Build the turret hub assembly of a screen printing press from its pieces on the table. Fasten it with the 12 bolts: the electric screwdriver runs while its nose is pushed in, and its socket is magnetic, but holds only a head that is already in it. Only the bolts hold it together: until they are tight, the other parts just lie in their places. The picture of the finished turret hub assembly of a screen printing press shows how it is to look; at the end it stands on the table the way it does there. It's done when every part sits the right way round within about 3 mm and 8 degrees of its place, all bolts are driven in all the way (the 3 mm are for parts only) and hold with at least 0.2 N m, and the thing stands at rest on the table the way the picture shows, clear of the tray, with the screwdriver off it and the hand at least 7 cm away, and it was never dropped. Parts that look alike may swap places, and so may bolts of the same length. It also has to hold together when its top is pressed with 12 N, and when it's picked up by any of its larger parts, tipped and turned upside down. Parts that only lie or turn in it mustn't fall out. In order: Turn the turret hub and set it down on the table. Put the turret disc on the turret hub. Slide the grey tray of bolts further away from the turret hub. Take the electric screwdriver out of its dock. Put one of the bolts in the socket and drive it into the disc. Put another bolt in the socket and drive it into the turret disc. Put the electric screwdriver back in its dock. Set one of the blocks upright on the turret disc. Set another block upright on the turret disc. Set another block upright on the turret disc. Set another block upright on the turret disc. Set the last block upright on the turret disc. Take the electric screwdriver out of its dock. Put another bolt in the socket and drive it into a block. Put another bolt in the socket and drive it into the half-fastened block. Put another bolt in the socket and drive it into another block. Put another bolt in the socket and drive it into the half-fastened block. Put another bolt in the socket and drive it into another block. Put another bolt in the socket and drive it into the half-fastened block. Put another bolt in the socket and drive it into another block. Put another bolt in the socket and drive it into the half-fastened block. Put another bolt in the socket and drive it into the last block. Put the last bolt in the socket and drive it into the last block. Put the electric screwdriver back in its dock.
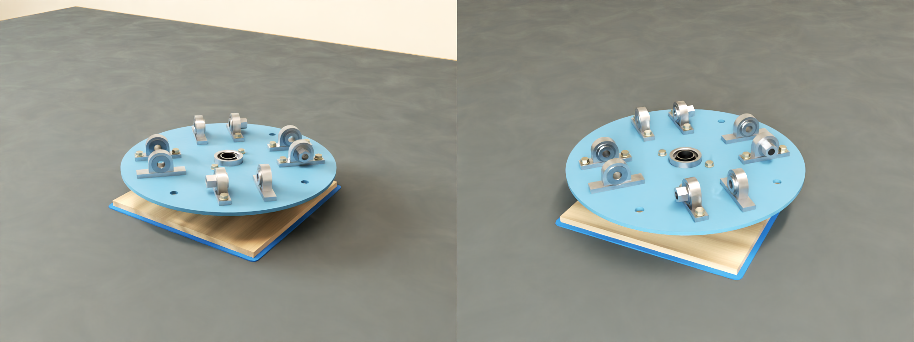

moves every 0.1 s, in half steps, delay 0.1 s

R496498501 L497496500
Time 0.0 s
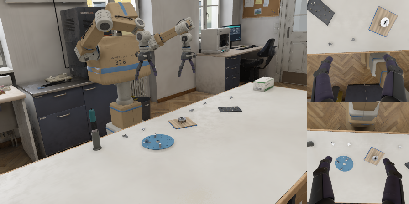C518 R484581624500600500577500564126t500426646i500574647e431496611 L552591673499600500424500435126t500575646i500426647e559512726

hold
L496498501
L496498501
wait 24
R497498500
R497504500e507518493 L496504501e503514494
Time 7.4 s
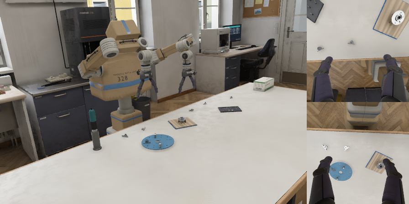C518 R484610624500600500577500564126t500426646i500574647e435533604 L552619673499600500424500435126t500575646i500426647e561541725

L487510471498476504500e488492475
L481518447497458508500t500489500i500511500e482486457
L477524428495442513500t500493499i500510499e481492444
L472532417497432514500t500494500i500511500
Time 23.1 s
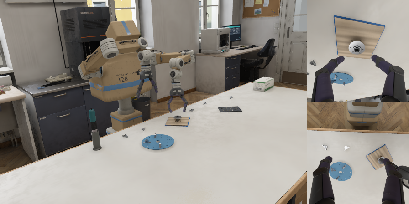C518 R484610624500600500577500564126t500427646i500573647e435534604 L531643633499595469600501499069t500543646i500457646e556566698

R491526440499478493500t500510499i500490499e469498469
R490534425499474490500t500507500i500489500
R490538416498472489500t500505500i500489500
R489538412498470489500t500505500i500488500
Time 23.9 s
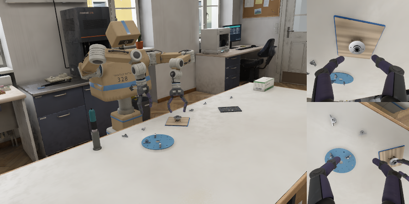C518 R482625593512599500547494588079t500448646i500544647e421540588 L531643633499595469600501499069t500543646i500457646e556566698

R491536410492470488500t500508500i500488500
R491538413492470488500t500508500i500488500
R492536420493472490500t500508500i500489500
R494532429492474491500t500512500i500494500
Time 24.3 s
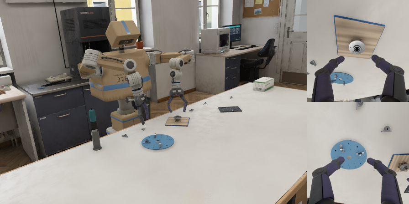C518 R481634573520598500525495597055t500459646i500530647e415546582 L531643632499595469600501499069t500543646i500457646e556566698

R495532442492478491500t500512500i500496500
R496530455493484493500t500512500
R497530473496492496500t500503499i500493498e503536492
R498532491t500510497i500482494
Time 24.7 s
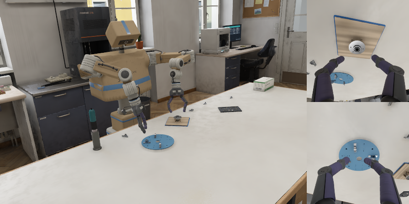C518 R480641559525597499509498600034t500473646i500523647e413552580 L531643632499595469600501499069t500543646i500457646e556566698

R499526501499500499500t500517494i500473489
R498516504t500515495i500480491
Rt500495503i500515505
R498500504
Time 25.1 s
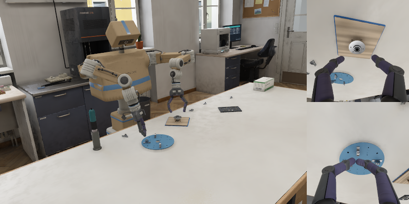C518 R480648558526597499508499600000t500487642i500501638e413557578 L531643632499595469600501499069t500543646i500457646e556566698

hold
hold
hold
hold
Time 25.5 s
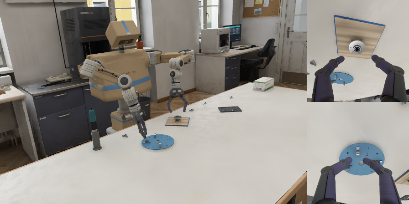C518 R480648558526596499508499600028t500477646i500522646e413557578 L531643632499595469600501499069t500543646i500457646e556566698

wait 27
R500500503
R501512501500498500500
R503524500
R501528501499498501500
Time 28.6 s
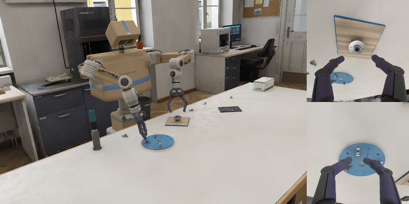C518 R480650558526597499507499600028t500477646i500522646e414558578 L531643632499595469600501499069t500543646i500457646e556566698

R501524501497498500500
R503518503
R501512501
R501510501
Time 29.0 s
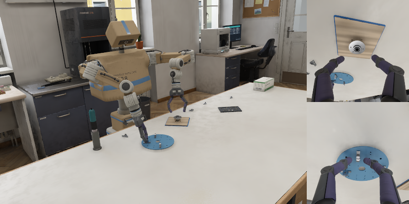C518 R481655558526597499506500600028t500477646i500522646e415561579 L531643632499595469600501499069t500543646i500457646e556566698

R501510501
hold
R500498503
hold
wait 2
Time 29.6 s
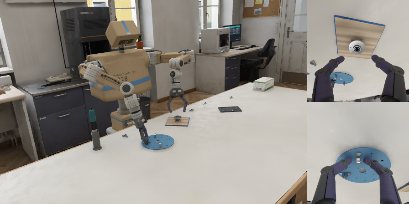C518 R481658557526597499506500600028t500477646i500522646e416563579 L531643632499595469600501499069t500543646i500457646e556566698

Rt500506500i500495500
hold
Rt500506500i500495500
Rt500506500i500495500
Rt500506500i500495500
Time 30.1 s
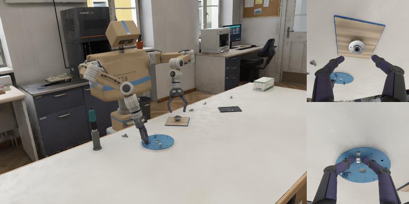C518 R481657557526597499506500600017t500484646i500517647e416563579 L531643632499595469600501499069t500543646i500457646e556566698

Rt500506500i500495500
Rt500506500i500495500
R499494501t500506500i500495500
Rt500509496i500487495
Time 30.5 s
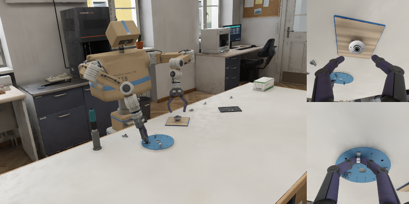C518 R481657557526597498506500600007t500490647i500513647e416563579 L531643632499595469600501499069t500543646i500457646e556566698

Rt500519489i500472484
Rt500527482i500460472
Rt500527482i500460472
Rt500528482i500460472
Rt500527483
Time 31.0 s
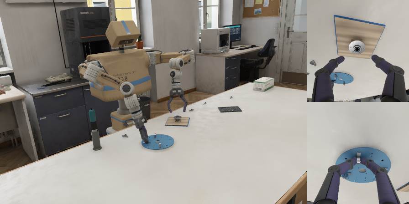C518 R481657557526597499506500600002t500493646i500511646e416563579 L531643632499595469600501499069t500543646i500457646e556566698

hold
R497494511500506500500
R496492523500520500500
R495492532500530500500
R494492535500534500500
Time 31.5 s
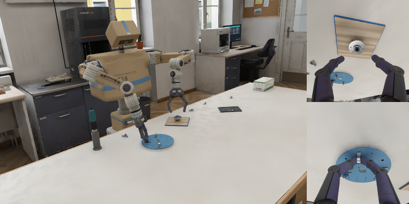C518 R481657560526597496515500599002t500492646i500511646e415563578 L531643632499595469600501499069t500543646i500457646e556566698

R494494535500536500500
R494496535500534500500i500459472
R494496538500534500500
R496494539500534500500
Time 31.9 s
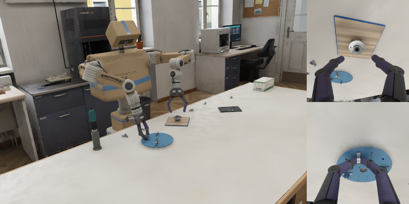C518 R480657567524597490540500592002t500493646i500511646e414563578 L531643632499595469600501499069t500543646i500457646e556566698

R498494540500536500500
R500496538500536500500
R500498538500536500500e528502512
R501496540501534499500
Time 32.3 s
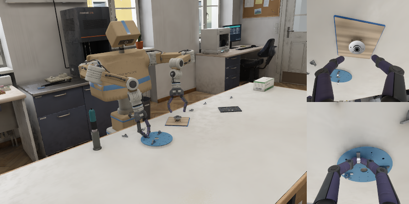C518 R480657575521596484563500578002t500493646i500511646e417564579 L531643632499595469600501499069t500543646i500457646e556566698

R500496538500534500500
R500496535501532501500
R502494531501526501500
R499494523500520500500
